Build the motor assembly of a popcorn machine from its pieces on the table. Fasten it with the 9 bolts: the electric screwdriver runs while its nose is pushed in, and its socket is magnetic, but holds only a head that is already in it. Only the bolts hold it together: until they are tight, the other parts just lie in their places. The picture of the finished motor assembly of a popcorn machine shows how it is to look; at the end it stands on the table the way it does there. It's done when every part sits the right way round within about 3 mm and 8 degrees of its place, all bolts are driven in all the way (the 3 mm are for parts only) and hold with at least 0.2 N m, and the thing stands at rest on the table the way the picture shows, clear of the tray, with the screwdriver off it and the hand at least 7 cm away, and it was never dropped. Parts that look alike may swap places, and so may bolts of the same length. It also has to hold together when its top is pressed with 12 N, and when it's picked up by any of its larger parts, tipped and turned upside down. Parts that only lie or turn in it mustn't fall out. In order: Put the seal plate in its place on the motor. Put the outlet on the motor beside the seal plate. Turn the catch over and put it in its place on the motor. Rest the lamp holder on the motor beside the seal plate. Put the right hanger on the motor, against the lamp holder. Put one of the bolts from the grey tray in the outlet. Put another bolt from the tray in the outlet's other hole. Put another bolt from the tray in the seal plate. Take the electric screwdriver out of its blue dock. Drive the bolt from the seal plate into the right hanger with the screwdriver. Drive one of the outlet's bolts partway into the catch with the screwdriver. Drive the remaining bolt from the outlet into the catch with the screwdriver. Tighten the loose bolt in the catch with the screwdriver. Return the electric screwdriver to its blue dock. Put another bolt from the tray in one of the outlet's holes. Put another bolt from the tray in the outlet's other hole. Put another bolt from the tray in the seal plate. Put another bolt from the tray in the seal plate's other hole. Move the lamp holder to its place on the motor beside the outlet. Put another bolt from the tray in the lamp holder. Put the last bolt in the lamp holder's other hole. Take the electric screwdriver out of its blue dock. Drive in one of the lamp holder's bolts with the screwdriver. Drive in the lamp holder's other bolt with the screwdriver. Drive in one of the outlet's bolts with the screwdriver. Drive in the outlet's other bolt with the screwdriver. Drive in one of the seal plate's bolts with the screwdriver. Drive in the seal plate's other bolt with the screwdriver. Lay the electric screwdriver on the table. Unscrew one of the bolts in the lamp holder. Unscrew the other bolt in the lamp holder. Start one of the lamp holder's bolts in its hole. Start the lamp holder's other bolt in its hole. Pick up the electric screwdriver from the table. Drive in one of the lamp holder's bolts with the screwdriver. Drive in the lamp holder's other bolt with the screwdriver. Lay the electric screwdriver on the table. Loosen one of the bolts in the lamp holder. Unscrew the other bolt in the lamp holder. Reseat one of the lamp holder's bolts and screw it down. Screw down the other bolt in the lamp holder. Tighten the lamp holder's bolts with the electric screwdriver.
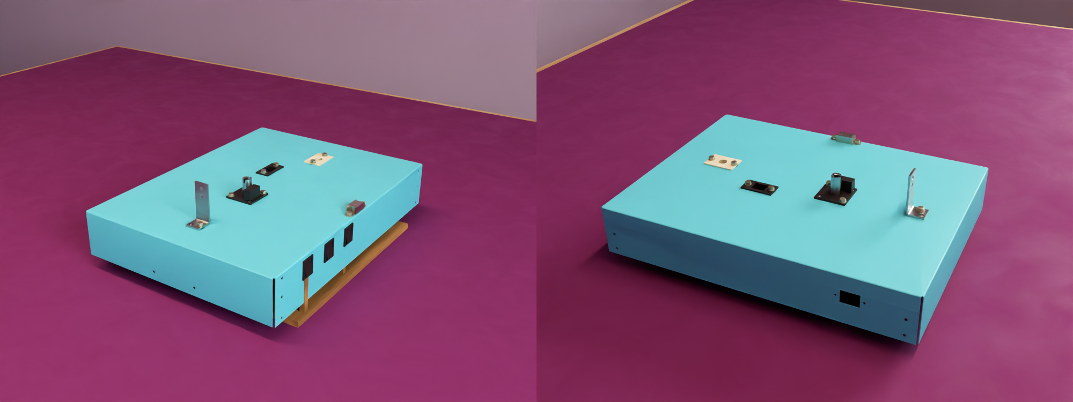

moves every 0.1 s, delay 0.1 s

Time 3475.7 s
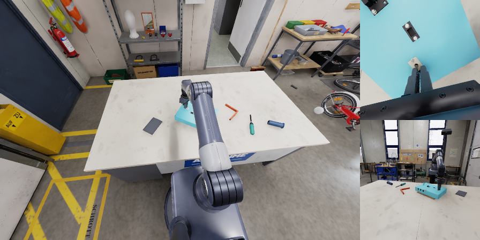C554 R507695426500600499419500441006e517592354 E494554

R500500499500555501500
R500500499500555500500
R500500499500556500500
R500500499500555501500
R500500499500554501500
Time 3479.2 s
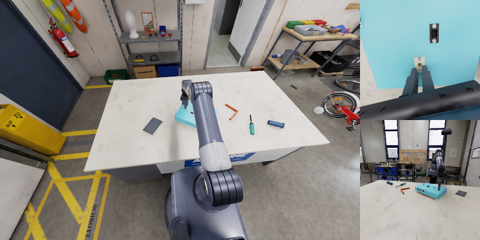C554 R507695426500600499499499400011e518592354 E494554

R500499500500451500500
R500500500500471500500
hold
R501499498
R501499499501500500489
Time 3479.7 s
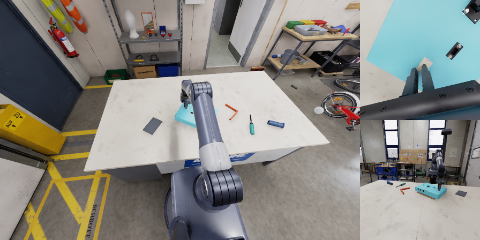C554 R507695426500600499544499410011e518592355 E494554

hold
R500499499500500500500
hold
R500499499500505500500
R500499499500526500500
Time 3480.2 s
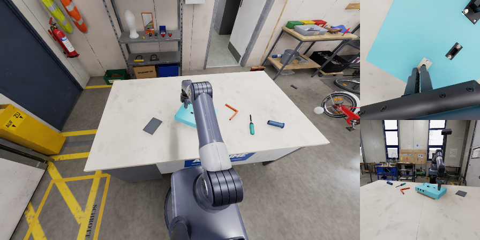C554 R507695426500600499542499409006e518592354 E494554

R500499499500546500500
R500499499500554500500
R500499499500554500500
R500499499500554501500
R500499500500555501500
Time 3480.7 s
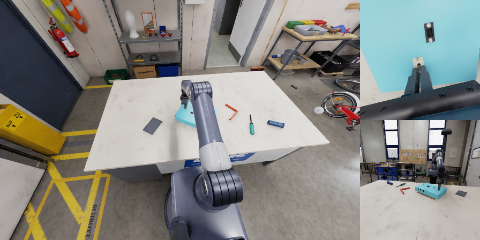C554 R507695426501600499458499409006e517592354 E494554

R500499500500555500500
R500499500500555500500
R500499500501555501500
R500498500501555500500
R501498500500554500500
